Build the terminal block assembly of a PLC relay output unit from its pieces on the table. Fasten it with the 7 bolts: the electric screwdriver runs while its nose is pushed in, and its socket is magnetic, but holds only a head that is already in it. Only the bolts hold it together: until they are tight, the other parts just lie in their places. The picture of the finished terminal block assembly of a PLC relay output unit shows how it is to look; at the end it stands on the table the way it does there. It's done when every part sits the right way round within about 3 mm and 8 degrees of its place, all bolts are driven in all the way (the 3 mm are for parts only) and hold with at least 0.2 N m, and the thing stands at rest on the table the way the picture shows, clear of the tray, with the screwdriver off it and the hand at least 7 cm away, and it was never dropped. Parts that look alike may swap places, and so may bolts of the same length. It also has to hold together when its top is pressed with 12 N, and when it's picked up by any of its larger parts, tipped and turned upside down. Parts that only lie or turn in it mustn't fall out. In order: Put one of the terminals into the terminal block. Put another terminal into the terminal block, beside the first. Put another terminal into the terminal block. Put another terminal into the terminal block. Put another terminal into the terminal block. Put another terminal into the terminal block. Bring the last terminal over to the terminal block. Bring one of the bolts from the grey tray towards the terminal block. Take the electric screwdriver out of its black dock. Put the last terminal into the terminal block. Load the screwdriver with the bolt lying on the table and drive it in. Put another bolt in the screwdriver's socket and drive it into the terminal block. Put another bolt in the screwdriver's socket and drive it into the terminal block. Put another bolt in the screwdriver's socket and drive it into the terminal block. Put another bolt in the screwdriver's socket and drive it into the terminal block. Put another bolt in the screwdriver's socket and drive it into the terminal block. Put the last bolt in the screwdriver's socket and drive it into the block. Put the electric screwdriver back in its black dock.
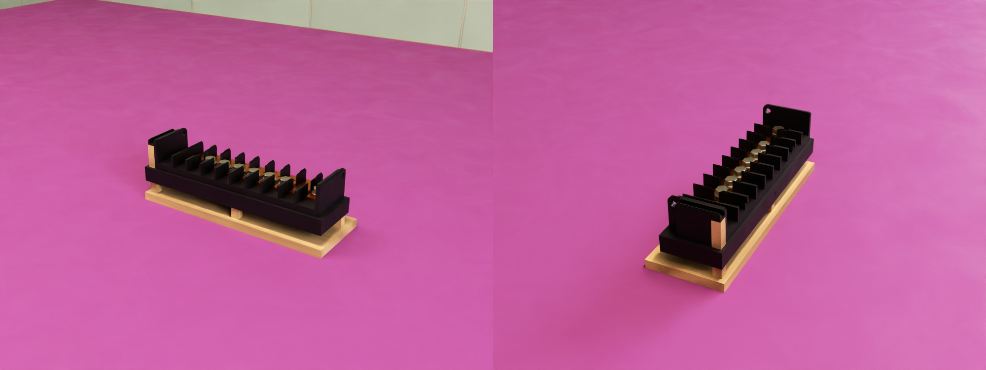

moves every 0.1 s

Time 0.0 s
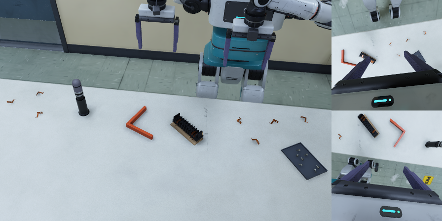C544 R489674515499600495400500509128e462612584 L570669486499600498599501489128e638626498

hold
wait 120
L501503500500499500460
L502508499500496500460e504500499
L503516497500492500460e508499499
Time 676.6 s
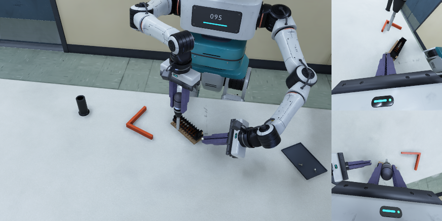C544 R509692447497600496420499560035e473635512 L528721441435561545524461589003e617676471

L461500502481520521500
L465500505484516518500
L470499508488511514500
L476500510492507509500
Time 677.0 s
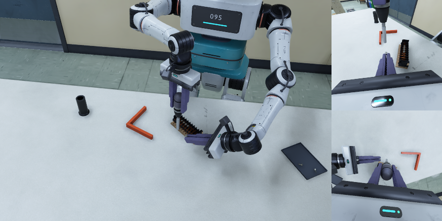C544 R509692447497600496420500560035e473635512 L514721445431553549553492584003e601678472

L481499511496503504500
L486499510
L492499506
L497500503500500501500
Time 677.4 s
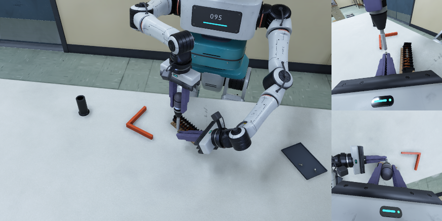C544 R509692447497600496420500560035e473636512 L508721449430552549556497583003e600679473

hold
hold
hold
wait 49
R500501500
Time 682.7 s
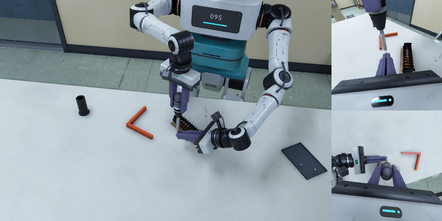C544 R509692447497600496420500560035e473636512 L507721449430552549556498583003e600680473

R500503500
R500504500
R501504500 L500499500
R501505500
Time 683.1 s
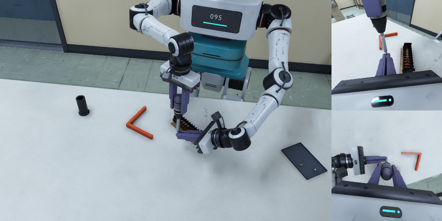C544 R509694447497600496420500560035e473636512 L507721449430552549556498583003e600680473

R500505500
R499503500500504500500
R500502500500510500500
R500502501500518500500
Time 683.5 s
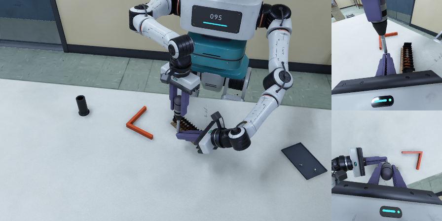C544 R509695446497600497423500563035e473637512 L508721449430552549556498583003e600680473

R500502501500526500500
R499501501500530500500
R500499501500531500500
R500499501500531500500
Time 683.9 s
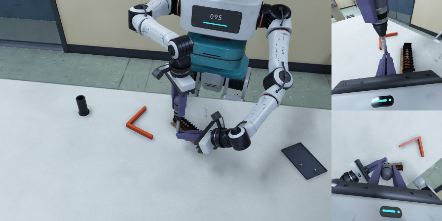C544 R509696446495600498459499591035e472637512 L507721449430552549556498583003e600679473

R500499501500531500500
R500499501500531500500
R500499501500531500500
R500499501500531500500
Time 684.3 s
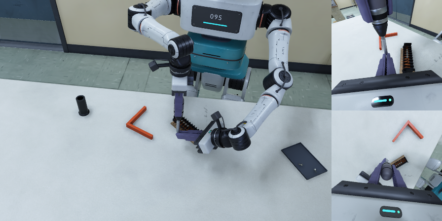C544 R508696446495600500506500600035e471636513 L507721449430552549556498583003e600679473

R500499500500531500500
R500499500500531500500
R500499500500531500500
R500499501500531500500
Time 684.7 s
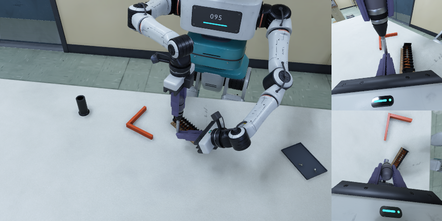C544 R507696445496600503551500586035e471636513 L507721449430552549556498583002e600679473

R500499501500531500500
R501499501500531500500
R501499501501531500500
R501499501500531500500
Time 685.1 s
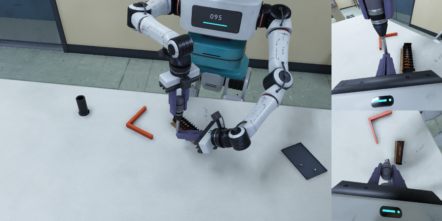C544 R506696446498600505585500552035e471635513 L507721449430552549556498583001e600679473

R501499500500531500500
R501499500500528500500
R500499501501525500500
R500499501500514500500
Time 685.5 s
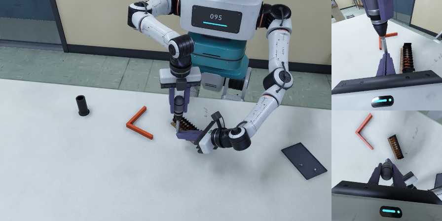C544 R506696446499600505599500511035e472635513 L508721449430552549556498583000e600679473

R500499501500501500500
R500499501500492500500
R500499500500487500500
R500499500500489500500
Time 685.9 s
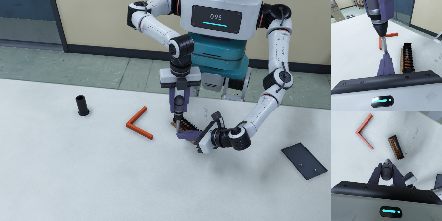C544 R506696446499600505598500519035e471635513 L507721449430552549556498583000e600679473

hold
hold
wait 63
L500500500500500500540
L500500500500500500540
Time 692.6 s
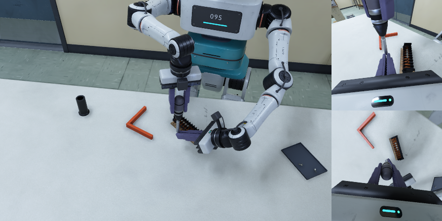C544 R506696446499600505597500523035e471635513 L507721449430552549556498583003e600679473

L500500500500500500540
L500500500500500500540
L500500500500500500540
L500500500500500500540
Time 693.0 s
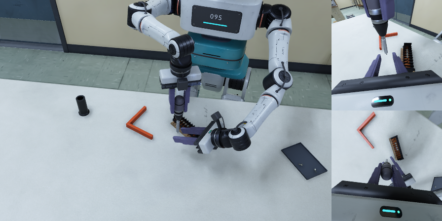C544 R506696446499600505597500523035e471635513 L507721449430552549556498583043e600679473

hold
hold
hold
hold
hold
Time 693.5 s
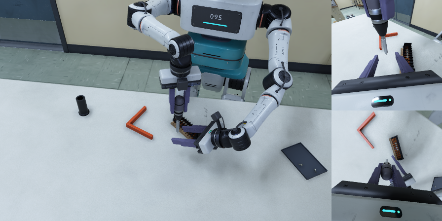C544 R506696446499600505597500523035e471635513 L507721449430552549556498583064e600679473

L501500499
L504500497
R500499501 L508499497499501499500
R502499502 L514498499499503499500
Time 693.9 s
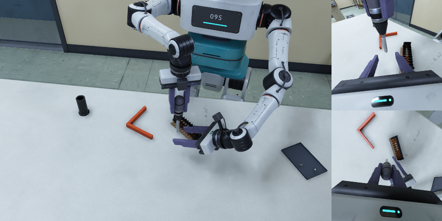C544 R506696447499600505597500523035e471635513 L509721448430552549556498583064e600679473

R506497507 L520497506498507498500
R511494514 L525497515497511497500
R517493521 L524500524497513497500
R522493525 L519505530498513497500e519501498
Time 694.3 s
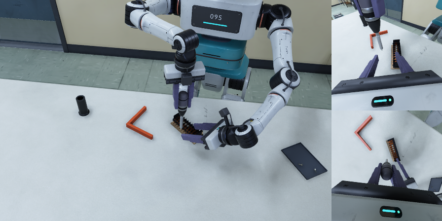C544 R511694452499600505597500523035e469633515 L519720454440557556568499574064e606678472

R522498524e498494504 L511511529499510498500
R518505519 L503516523500507499500
R512512513 L497519517500504499500
R507517507 L493518512
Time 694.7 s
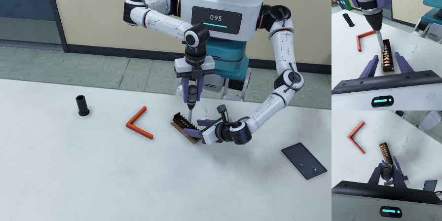C544 R519697461499600505597500523035e467633516 L522727465448559562575498566064e610681472

R504515503 L494514508
R502512501 L497509504
R500508500 L499504502
R500505500
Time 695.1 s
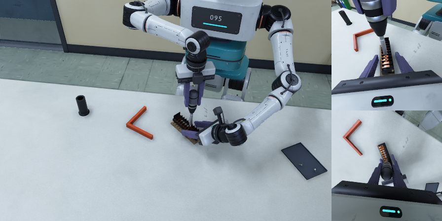C544 R520702462499600505597500523035e467635515 L520731467448559562576498565064e609683473

R500503500
hold
R500500500
L500500500500500500460
L500500500500500500460
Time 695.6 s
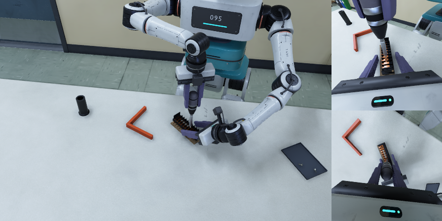C544 R520704462499600505597500523035e467636515 L520731467448559562576498565064e609683473

L500500501500500500460
hold
L500500500500500500460
L500500500500500500490
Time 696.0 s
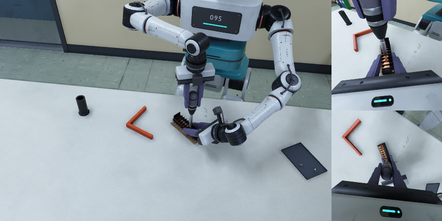C544 R520704462499600505597500523035e467636515 L520731467448559562576498565038e609683473

L500500500500500500490
L500500500500500500490
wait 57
R500500500
R500502500
R500503501
R500502500
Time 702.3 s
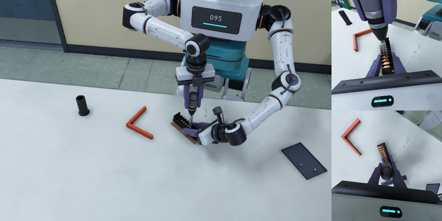C544 R520705462499600505597500523035e467637515 L520731467448559562576498565038e609683473

R499501500
R499501500
hold
R500502500
hold
R500503500
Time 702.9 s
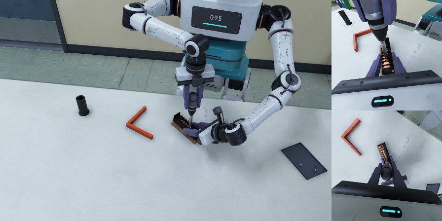C544 R520705462499600505597500523035e466637515 L520731467448559562576498565038e609683473

hold
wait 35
R499501499
hold
R500501498
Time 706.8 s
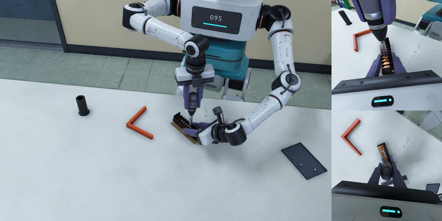C544 R519705461499600505597499523035e466637515 L520731467448559562576498565038e609683473

R501501499
R502501500
R502501502
R501502503
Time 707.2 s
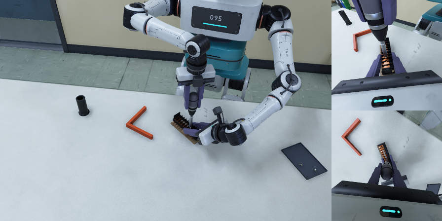C544 R520705461498600505597501523035e467637515 L520731467448559562576498565038e609683473

R500502504
R498502503
R497502501
R497502500
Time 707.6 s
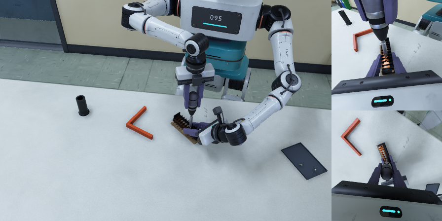C544 R520705462499600504597500523035e465637515 L520731467448559562576498565038e609683473

R498502499
hold
R500502499
R500503500
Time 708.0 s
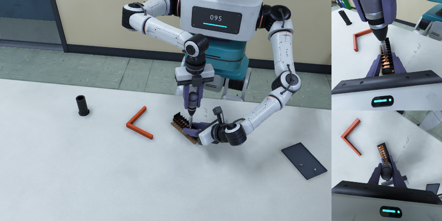C544 R519705462499600505597499523035e466637515 L520731467448559562576498565038e609683473

R500503500
hold
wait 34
R499500500
R499498500
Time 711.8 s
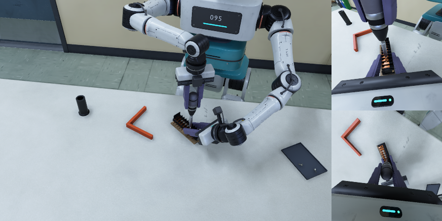C544 R520705462499600505597500523035e466637515 L520731467448559562576498565038e609683473

R499497500
R500496500
R500496500
R500497500
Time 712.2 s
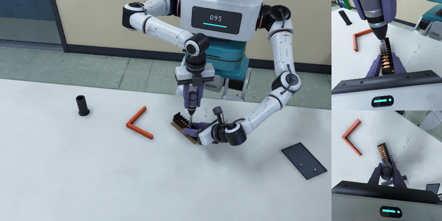C544 R519704462499600505597500523035e466636515 L520731467448559562576498565038e609683473

hold
R501498500
hold
hold
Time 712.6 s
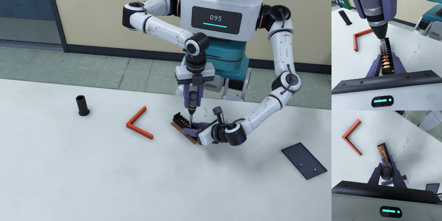C544 R519704462499600505597500523035e466636515 L520731467448559562576498565038e609683473

hold
hold
hold
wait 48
R500500500
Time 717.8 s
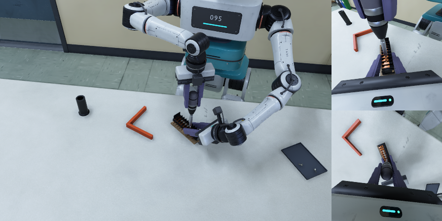C544 R519704462499600505597500523035e466636515 L520731467448559562576498565038e609683473

R500502500
R500502500
R499502500
hold
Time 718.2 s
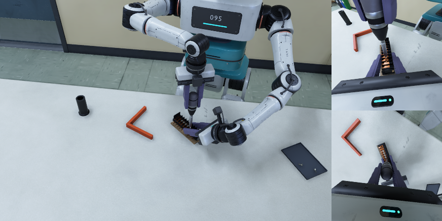C544 R519705462499600505597500523035e466637515 L520731467448559562576498565038e609683473

R500501500
hold
R501500500
R501500500
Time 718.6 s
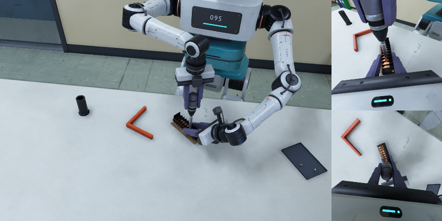C544 R519706462499600505597500523035e466637515 L520731467448559562576498565038e609683473

R500501500
hold
hold
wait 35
R500500500
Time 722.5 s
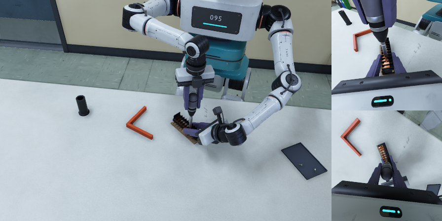C544 R519706462499600505597500523035e466637515 L520731467448559562576498565038e609683473

R500501500
R499502500
R499502500
R498502499
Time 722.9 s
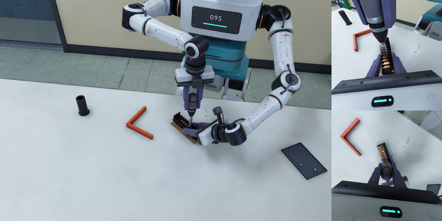C544 R519706462499600505597500523035e466638515 L520731467448559562576498565038e609683473

R500503498
R501503498
R502502499
R503502501
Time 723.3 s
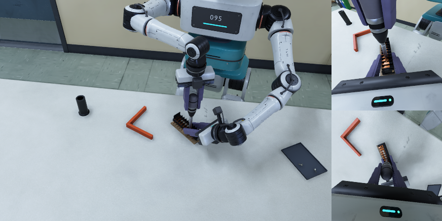C544 R520707462498600506597500523035e467638514 L520731467448559562576498565038e609683473

R502502503
R501502503
R499501502
R498501500
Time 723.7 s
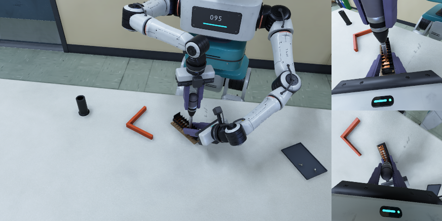C544 R519706462499600504597500523035e466637515 L520731467448559562576498565038e609683473

R498502499
R498502498
R500502499
hold
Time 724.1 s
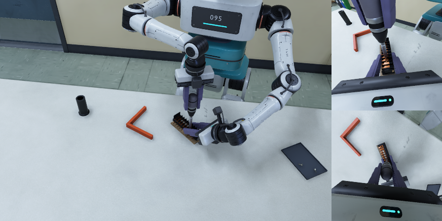C544 R519707462499600505597500523035e466638515 L520731467448559562576498565038e609683473

R501503500
R500504501
R500505501
R500505501
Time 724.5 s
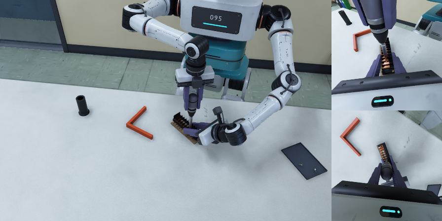C544 R519707462499600505597500523035e466638515 L520731467448559562576498565038e609683473

R500505501
R500505501
R500505500
hold
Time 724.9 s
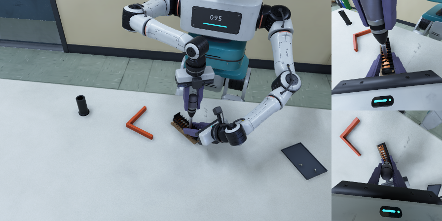C544 R519707462499600505597500523035e466638515 L520731467448559562576498565038e609683473

hold
R500505500
hold
hold
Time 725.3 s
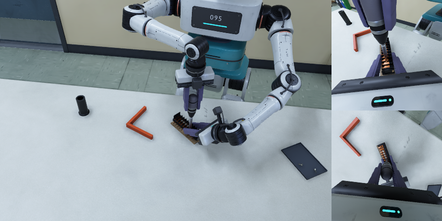C544 R519708462499600505597500523035e466638515 L520731467448559562576498565038e609683473

R500505501
hold
hold
hold
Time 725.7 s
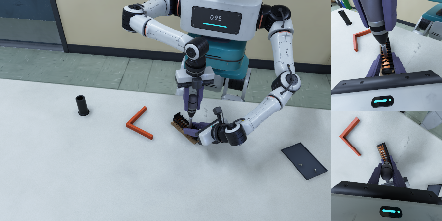C544 R519708462499600505597500523035e466638515 L520731467448559562576498565038e609683473

R500505500
hold
L500501499499500500500
R500505501 L501502499
